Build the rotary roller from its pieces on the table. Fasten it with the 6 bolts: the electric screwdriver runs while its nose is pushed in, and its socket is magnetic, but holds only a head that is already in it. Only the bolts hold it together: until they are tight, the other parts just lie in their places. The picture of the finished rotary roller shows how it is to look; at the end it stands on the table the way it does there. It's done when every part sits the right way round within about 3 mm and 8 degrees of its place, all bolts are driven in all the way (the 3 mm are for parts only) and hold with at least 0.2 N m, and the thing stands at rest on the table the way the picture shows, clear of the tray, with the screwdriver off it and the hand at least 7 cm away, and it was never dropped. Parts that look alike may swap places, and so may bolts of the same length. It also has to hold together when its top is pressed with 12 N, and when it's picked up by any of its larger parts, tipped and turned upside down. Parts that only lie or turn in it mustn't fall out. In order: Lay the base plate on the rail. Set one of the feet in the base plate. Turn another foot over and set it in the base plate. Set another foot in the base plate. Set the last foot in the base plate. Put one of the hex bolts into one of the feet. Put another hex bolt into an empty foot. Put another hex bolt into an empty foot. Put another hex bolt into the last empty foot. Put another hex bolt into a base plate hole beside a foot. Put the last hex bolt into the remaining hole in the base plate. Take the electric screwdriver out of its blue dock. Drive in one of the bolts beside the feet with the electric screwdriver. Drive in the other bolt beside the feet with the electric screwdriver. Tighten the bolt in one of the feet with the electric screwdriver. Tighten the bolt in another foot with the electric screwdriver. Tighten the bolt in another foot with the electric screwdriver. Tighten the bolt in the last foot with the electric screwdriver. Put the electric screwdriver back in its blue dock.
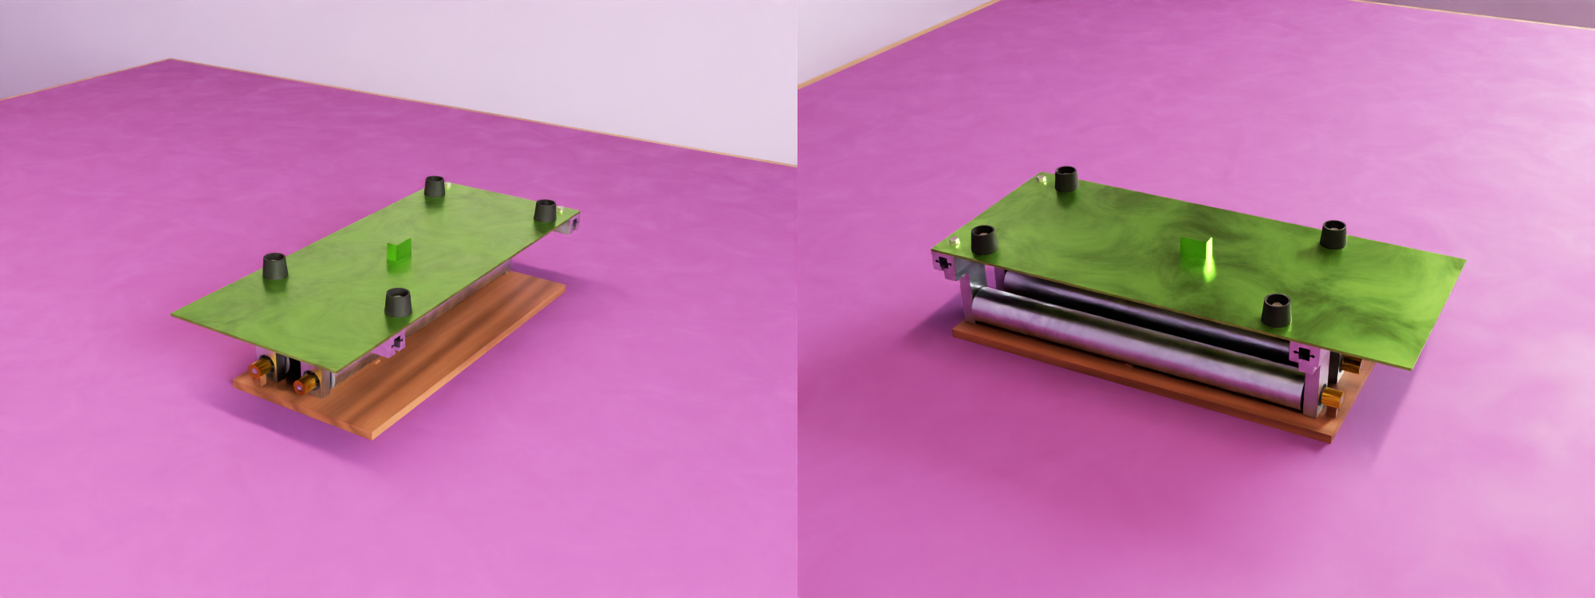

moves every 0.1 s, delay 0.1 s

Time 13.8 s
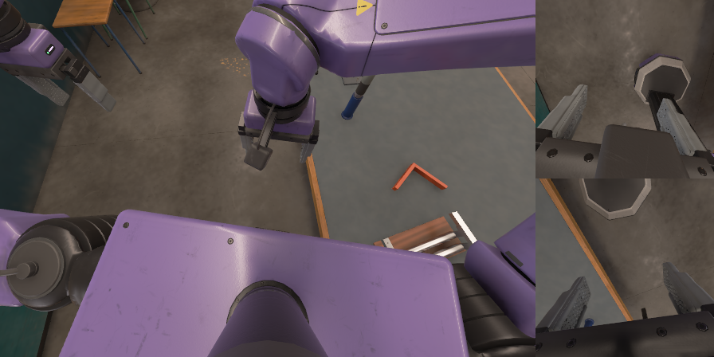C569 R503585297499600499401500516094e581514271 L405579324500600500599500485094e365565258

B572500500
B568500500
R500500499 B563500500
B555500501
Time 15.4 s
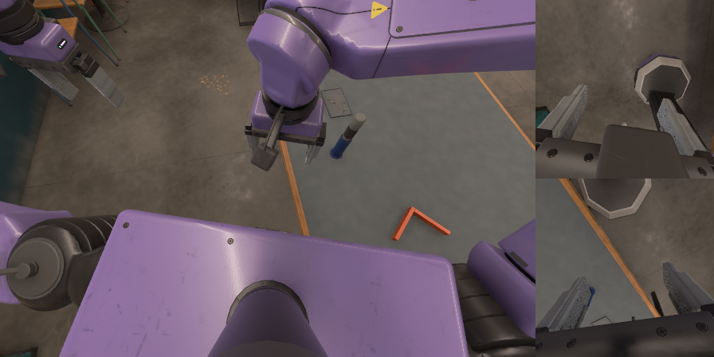C569 R506585297500600500402500521094e583514275 L410579328500600500598500481094e366564264

R513500498500505500500 L518500514501505500500 B500500438
R512500497500505500500 L518500513501505500500 B500500432
R511500498500505500500 L517499512 B500500426
R511500498500504500500 L516499511500504500500 B500500422
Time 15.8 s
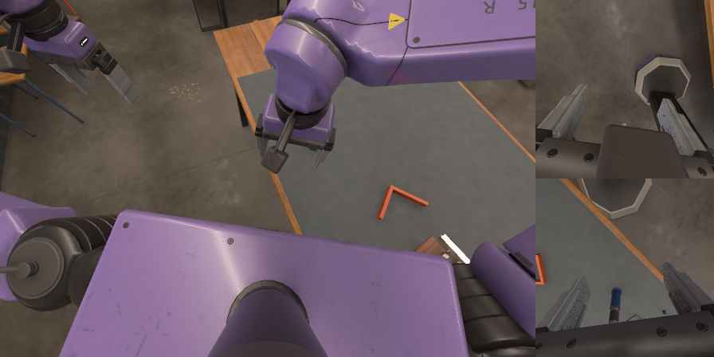C569 R510586296499600500404499526094e587515275 L415581332500600500597500475094e367563269

R510500498500503500500 L514499509500503500500 B500500418
R509500498500503500500 L513499508500504500500 B500500415
R507500498500503500500 L511500507 B500500412
R506499498 L510500506 B500500410
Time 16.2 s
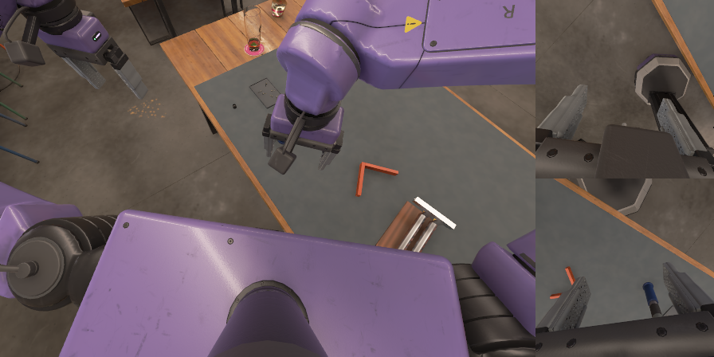C569 R513586295499600500405499530094e589516273 L419581335500600500596500472094e368562273

R505500498500502500500 L508500505500502500500 B500500409
B500500409
B500500410
B500500412
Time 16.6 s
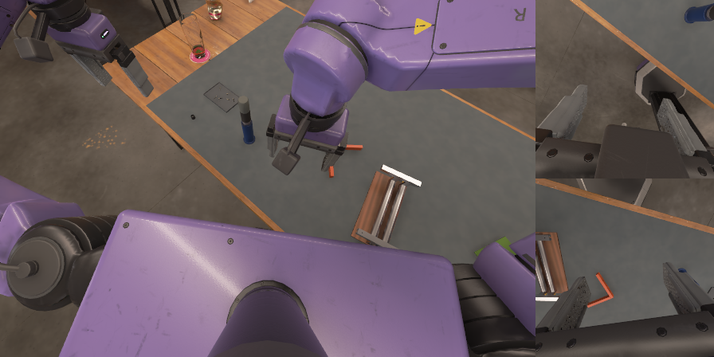C569 R514586295499600500405499532094e591516273 L422581336500600500595500470094e369561276

R499499500 L498499498 B500500415
R497499500500499500500 L496500497501499500500 B500500419
R496499501500498500500 L494500495501498500500 B500500423
R494500500 L492500494 B500500427
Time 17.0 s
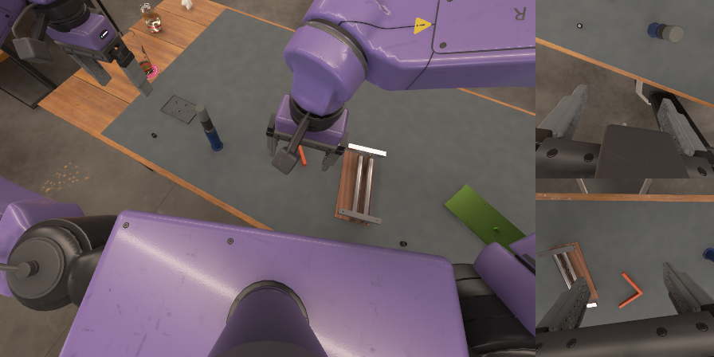C569 R514586295499600500405499532094e591516272 L421581336500600500595500470094e369561276

R493500501500497500500 L490500493500497500500 B500500433
R492500501500497500500 L488499492500497500500 B500500439
R491500502500496500500 L486500490500496500500 B500500447
R490500502500496500500 L485500489500496500500 B500500454
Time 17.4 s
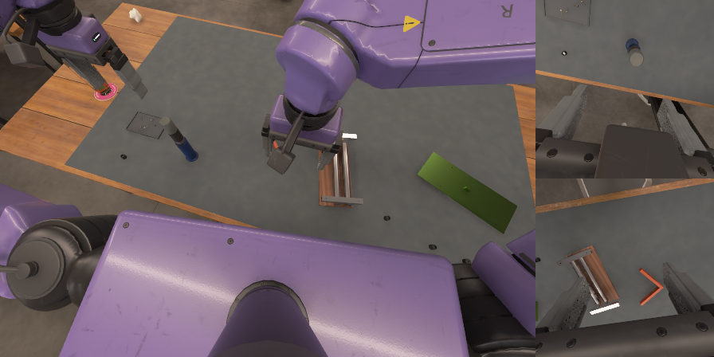C569 R512586295499600500404499529094e589516273 L418581334500600501596500473094e368562274

R489500502500496500500 L483500487500496500500 B500500462
R488500501500496500500 L482500486500496500500 B500500469
R487500502500495500500 L481500485500495500500 B500500478
R487500501500495500500 L481500485500495500500 B500500487
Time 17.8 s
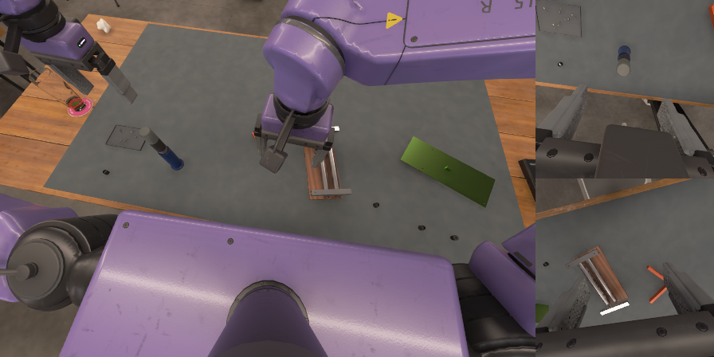C569 R509586296499600500403499525094e587515273 L413581330500600501597500477094e367563270

R486500502500494500500 L480500484500494500500
R486500501500495500500 L481500484499495500500e496510482
R488500501500495500500e489499503 L484500486499496500500
R492500500 L489500490500497500500
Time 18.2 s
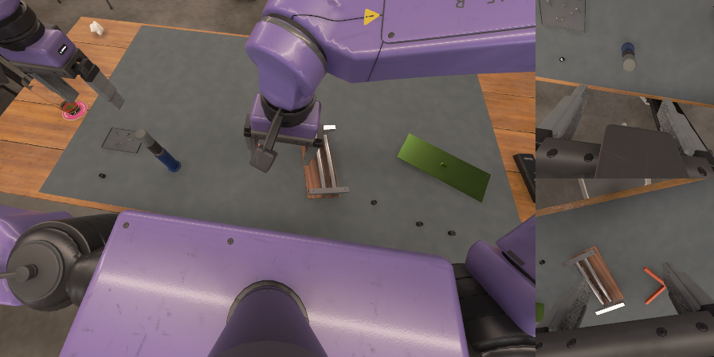C569 R504586297499600499402500519094e584515275 L407580326500600501598500483094e366565265

R496499501
L498500497
hold
hold
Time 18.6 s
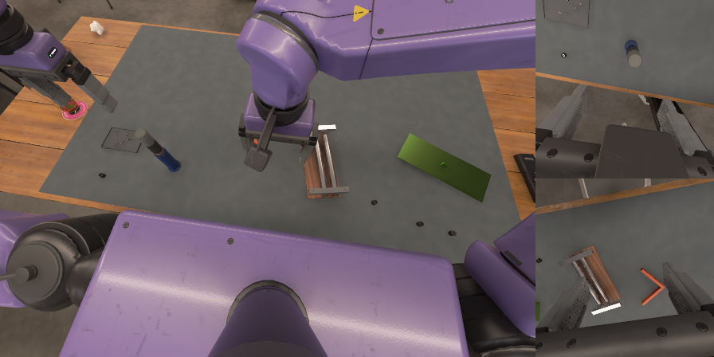C569 R503586297500600499401500517094e582515275 L405580324500600501599500485094e365566262

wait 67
R500500501
R501502505502502500500
R502504513505505500500
R505508525509508501500
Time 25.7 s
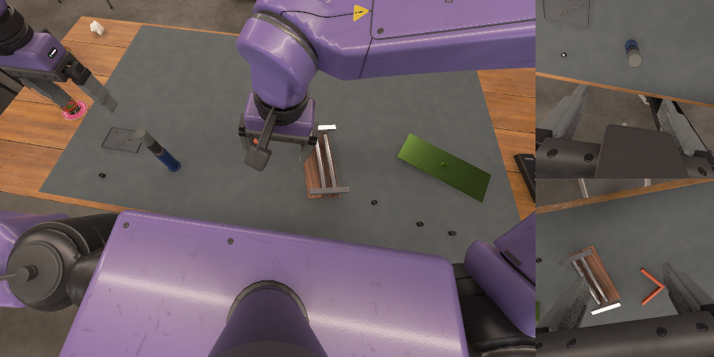C569 R503586297499600500401500517094e582515275 L405580324500600501599500485094e365566262

R508510537513512502500
R511513549518516503500
R515513560522519504500
R519513569526521505500
